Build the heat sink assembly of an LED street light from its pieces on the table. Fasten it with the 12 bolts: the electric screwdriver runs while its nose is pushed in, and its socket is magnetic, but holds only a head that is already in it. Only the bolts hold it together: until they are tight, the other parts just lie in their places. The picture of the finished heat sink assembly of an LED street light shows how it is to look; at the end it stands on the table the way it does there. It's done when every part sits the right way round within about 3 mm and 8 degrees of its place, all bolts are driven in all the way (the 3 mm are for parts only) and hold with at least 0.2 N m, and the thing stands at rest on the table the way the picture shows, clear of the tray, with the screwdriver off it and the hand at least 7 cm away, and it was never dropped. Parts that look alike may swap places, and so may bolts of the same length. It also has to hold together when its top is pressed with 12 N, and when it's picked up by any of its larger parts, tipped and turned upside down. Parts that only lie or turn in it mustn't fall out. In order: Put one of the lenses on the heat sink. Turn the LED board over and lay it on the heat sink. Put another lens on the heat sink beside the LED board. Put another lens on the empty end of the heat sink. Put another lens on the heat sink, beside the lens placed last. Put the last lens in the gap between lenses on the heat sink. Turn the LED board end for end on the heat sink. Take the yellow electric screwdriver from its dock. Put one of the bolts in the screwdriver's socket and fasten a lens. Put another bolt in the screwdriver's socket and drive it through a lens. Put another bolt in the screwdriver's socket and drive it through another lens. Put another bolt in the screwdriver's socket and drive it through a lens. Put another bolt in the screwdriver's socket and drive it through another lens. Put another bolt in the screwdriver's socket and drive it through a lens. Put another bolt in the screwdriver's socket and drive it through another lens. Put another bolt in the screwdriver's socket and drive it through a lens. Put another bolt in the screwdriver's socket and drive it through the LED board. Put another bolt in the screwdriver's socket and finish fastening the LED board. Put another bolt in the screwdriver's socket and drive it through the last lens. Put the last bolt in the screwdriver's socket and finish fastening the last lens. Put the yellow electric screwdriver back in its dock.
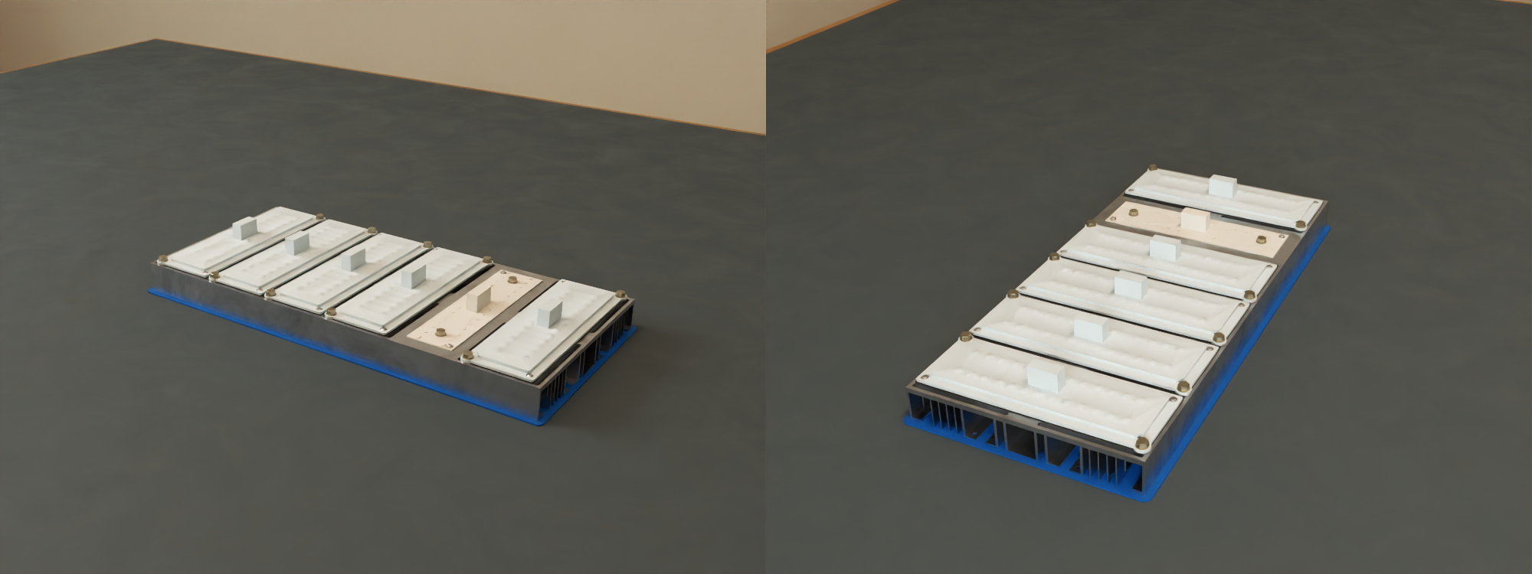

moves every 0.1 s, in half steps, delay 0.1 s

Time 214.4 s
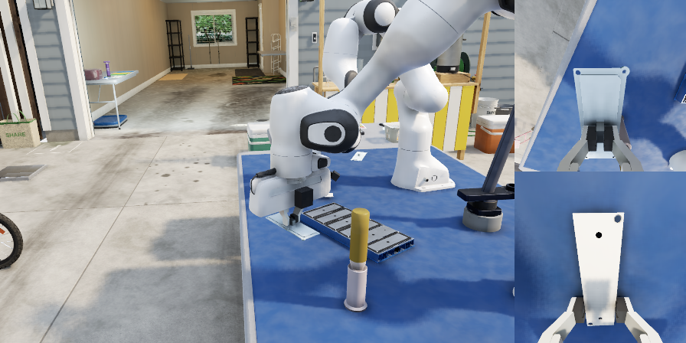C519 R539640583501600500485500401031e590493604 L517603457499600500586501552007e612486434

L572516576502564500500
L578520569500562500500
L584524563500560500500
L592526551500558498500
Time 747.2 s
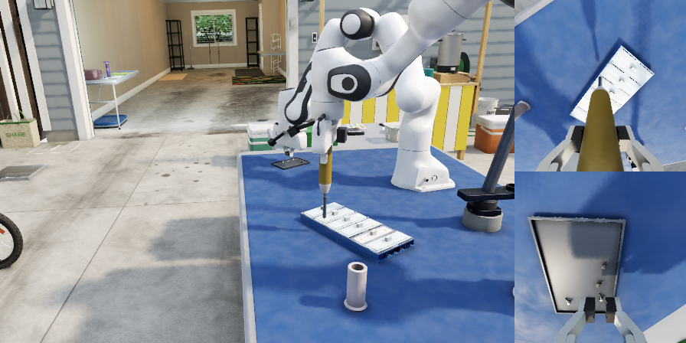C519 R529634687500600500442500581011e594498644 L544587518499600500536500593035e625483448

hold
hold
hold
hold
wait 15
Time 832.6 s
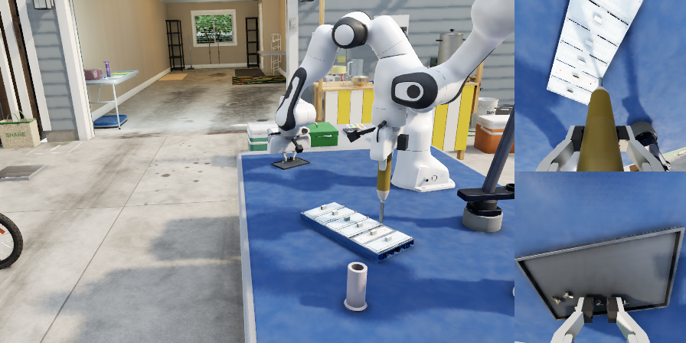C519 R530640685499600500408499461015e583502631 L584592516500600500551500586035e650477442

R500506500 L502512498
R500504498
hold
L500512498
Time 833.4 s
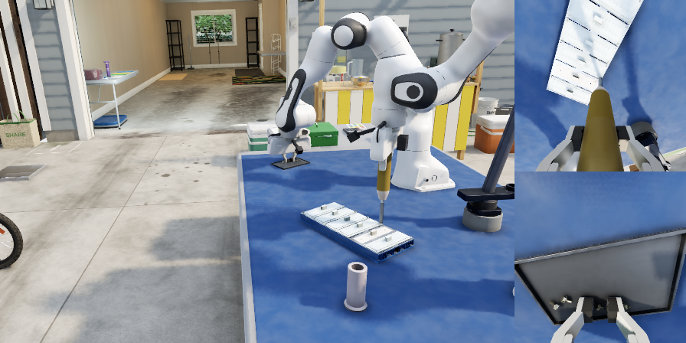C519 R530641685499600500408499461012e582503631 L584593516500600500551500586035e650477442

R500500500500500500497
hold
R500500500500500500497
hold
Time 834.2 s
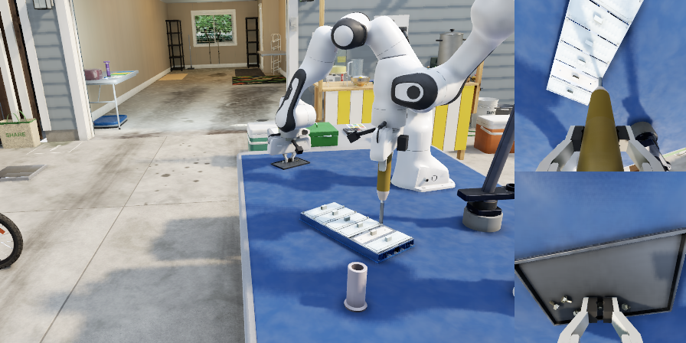C519 R530641685499600500408499461006e582503631 L584593516499600500551500586035e650477442

hold
hold
hold
hold
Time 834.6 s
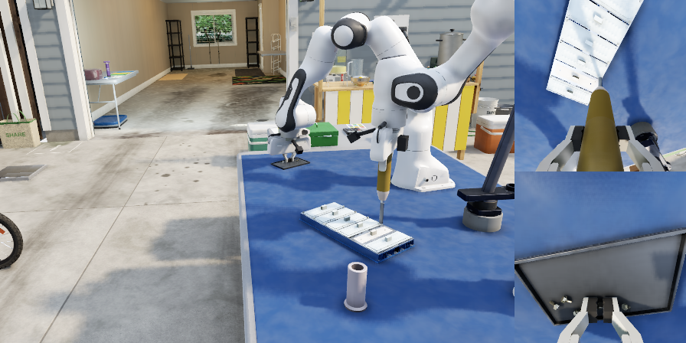C519 R530641685499600500408499461006e582503631 L584593516499600500551500586035e650477442

hold
hold
hold
hold
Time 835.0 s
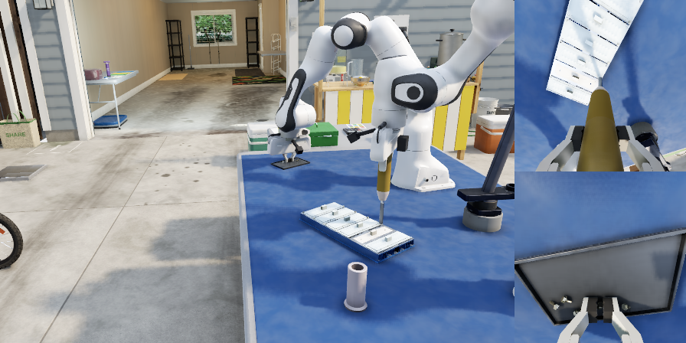C519 R530641685499600500408499461006e582503631 L584593516499600500551500586035e650477442

hold
L502512500
hold
hold
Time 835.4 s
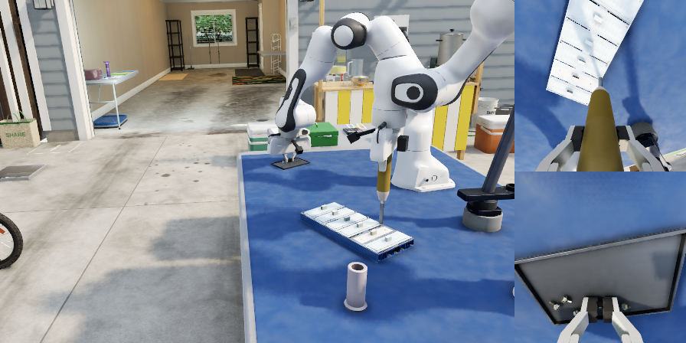C519 R530641685499600500408499461006e582503631 L584593516499600500551501586035e650477442

hold
L500512498
hold
hold
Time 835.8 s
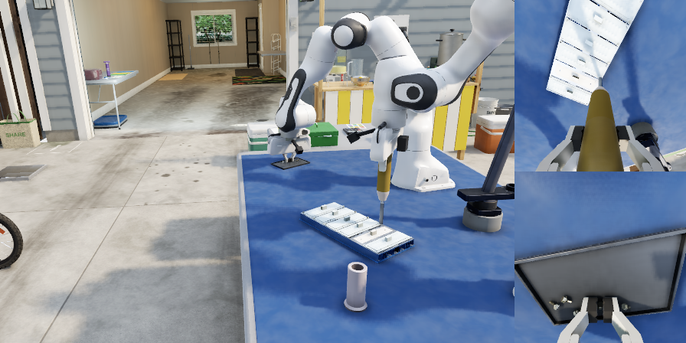C519 R530641685499600500408499461006e582503631 L584593516500600500551500586035e650477442

hold
hold
hold
hold
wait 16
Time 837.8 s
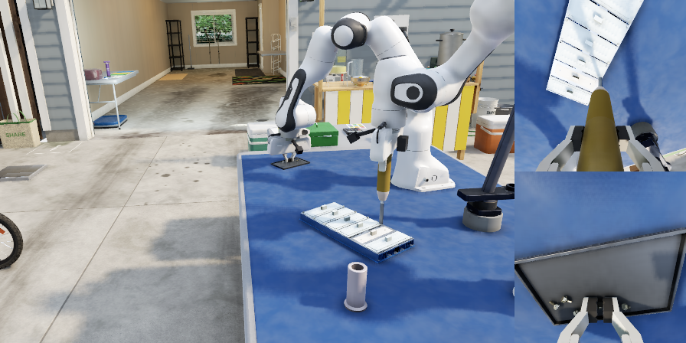C519 R530641685499600500408499461006e582503631 L584593516500600500551500586035e650477442

hold
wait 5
L502510498
R504500496 L502498498
R506500492 L502482498
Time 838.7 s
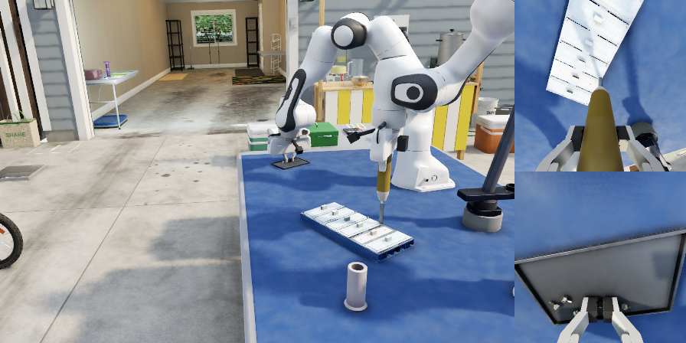C519 R530641685499600500408499461006e582503631 L584593516499600500551500586035e650477442

R506500494 L502458500
R502500498 L496438502
L468430511
L435440522
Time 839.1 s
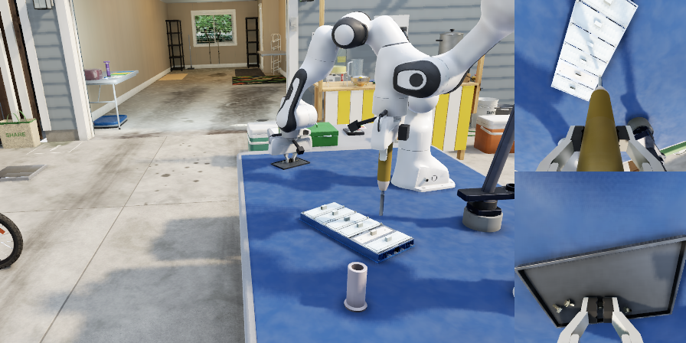C519 R531641684499600500408499461006e583503631 L584584516499600501551500586035e655477439

L411450531
L405454537
L403456539
L401454537
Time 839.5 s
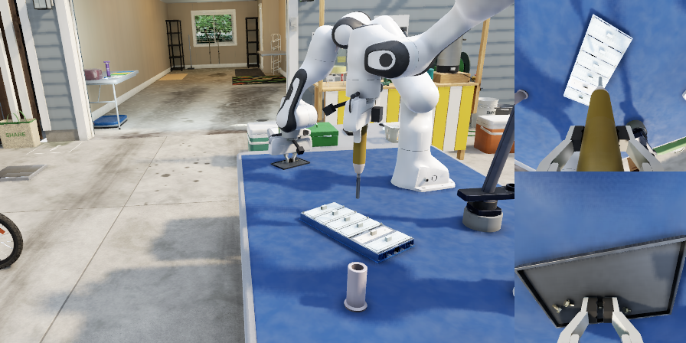C519 R531641684499600500408499461006e583503631 L565573523500600500551500586035e645477443

L403456537
L405456539
L407458537
L407458537
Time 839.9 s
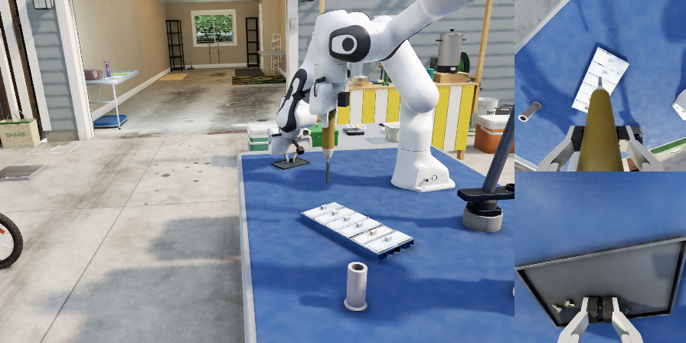C519 R531641684499600500408499461006e583503631 L542563532500600500551500586035e625483451

L413460535
L423464533
L443472526
L463484517
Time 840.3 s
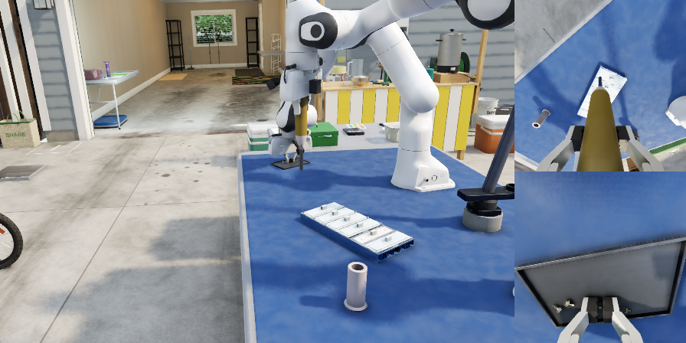C519 R531641684499600500408499461006e583503631 L527556539500600500551500586035e615489456

L484492509
hold
hold
hold
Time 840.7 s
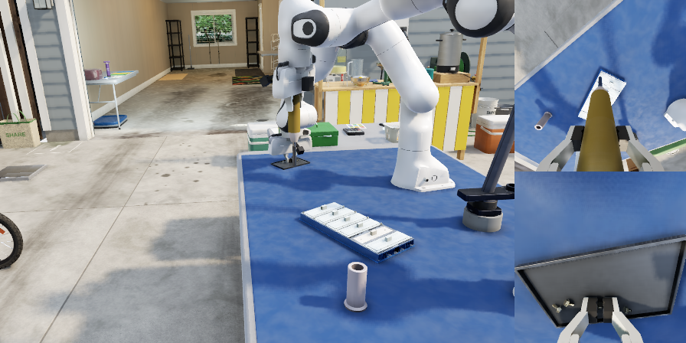C519 R531641684499600500408499461006e583503631 L524555540499600501551500586035e611492458

hold
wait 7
R500500500500500500514
R500500500500500500509
hold
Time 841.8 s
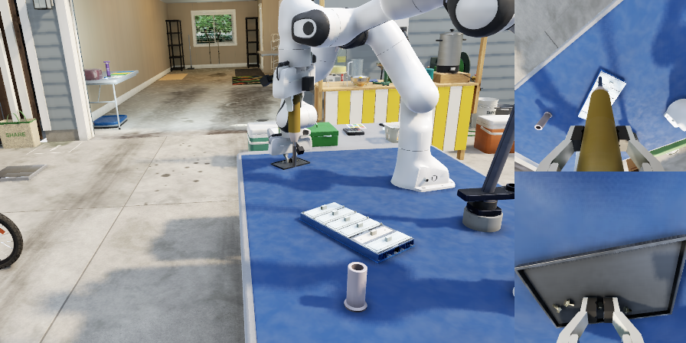C519 R531641684499600500408499461020e583503631 L524555540499600501551500586035e611492458

hold
hold
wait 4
R500490500500498500500
R500474500500498500497
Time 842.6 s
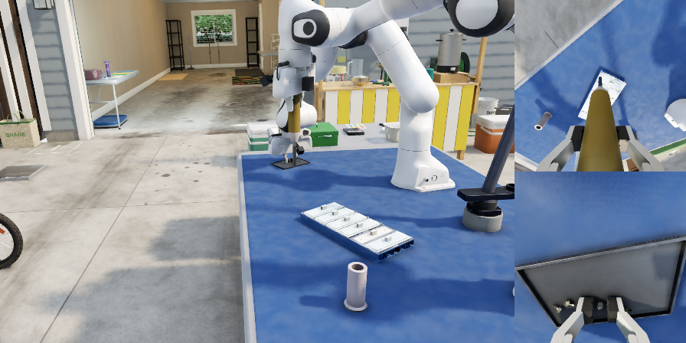C519 R531641684499600500408499461015e583503631 L524555540499600501551500586035e611492458

R496464508500486500500
R489464518500468498500
R487476522500466498497
R489490516500478500500
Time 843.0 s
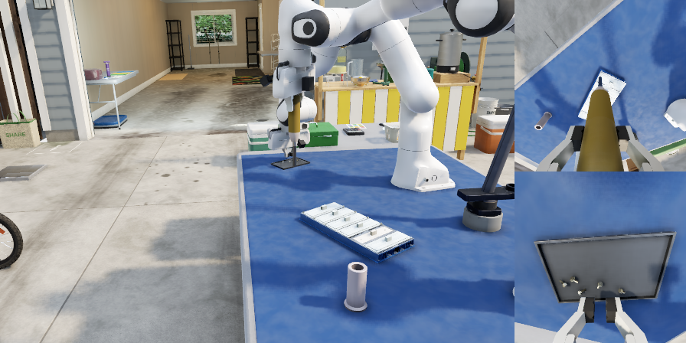C519 R529634686500600500415500447008e586499631 L524555540499600501551500586035e611492458

R496504508500490500500
hold
hold
hold
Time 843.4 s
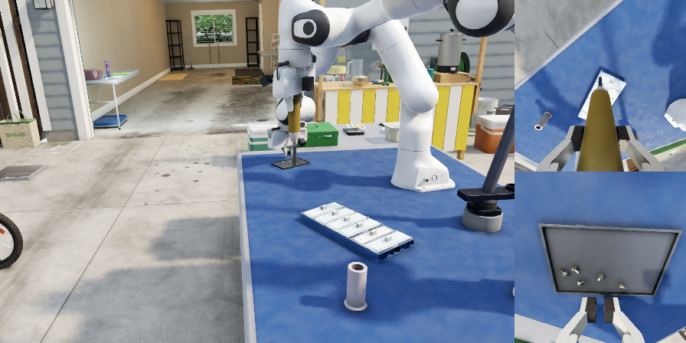C519 R528634688500600500419500441008e586500632 L524555540499600501551500586035e611492458

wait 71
R500502500500508500500
R502506500500518500500
R504512500500530500500
R504516500500538500500
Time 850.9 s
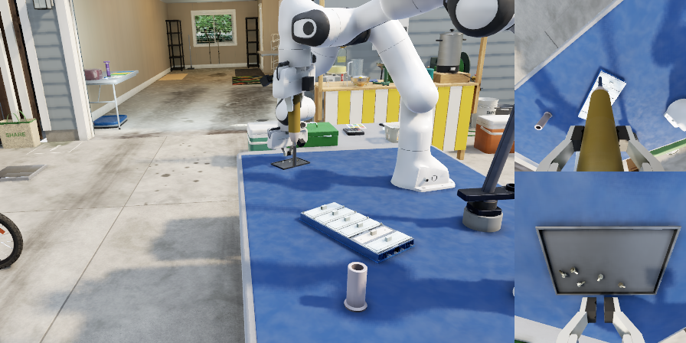C519 R529634688500600500416500446008e586500632 L524555540499600501551500586035e611492458

R504516500500534500500
R502516502500522500500
R500514502500510500500
R500514500
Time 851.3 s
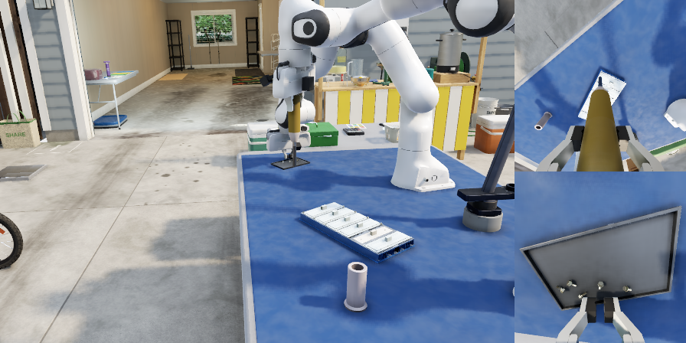C519 R529638688500600500405500467008e583502632 L524555540499600501551500586035e611492458

R502510500e492508498
R502510500
R498506500
R498506500
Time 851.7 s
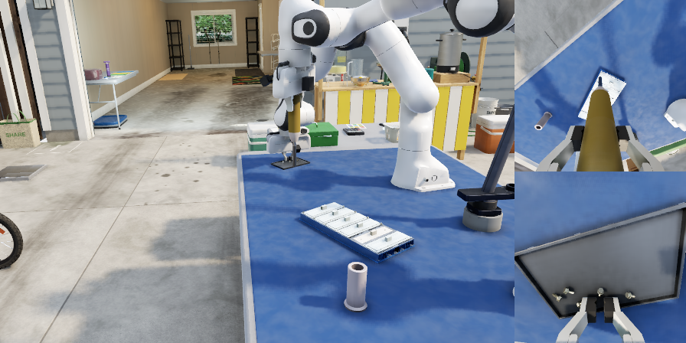C519 R529640688500600500405500469008e582504632 L524555540499600501551500586035e611492458

hold
R502502500500500500497
hold
R500500500
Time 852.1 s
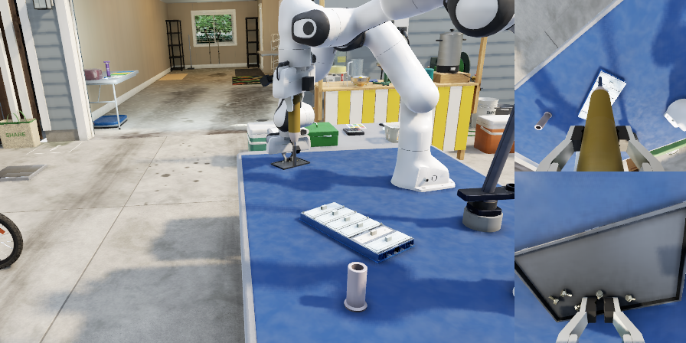C519 R529641688500600500405500469007e581504632 L524555540499600501551500586035e611492458

R500500500500500500497
R500500500
hold
R500500500500500500507
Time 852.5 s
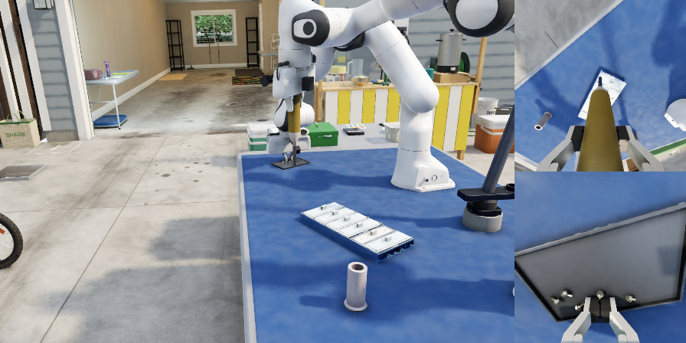C519 R529641688500600500405500469001e581504632 L524555540499600501551500586035e611492458

hold
hold
hold
hold
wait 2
